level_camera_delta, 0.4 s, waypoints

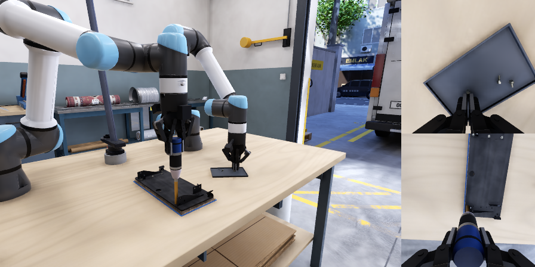R -74 177 636, 0 100 1, 70 -1 71, 35. L 152 351 937, 0 100 0, -86 0 52, 2. Camera 379, 0 22 98, 100 0 0

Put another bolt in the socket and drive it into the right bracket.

R501504500500501499490 L500501500500500500498
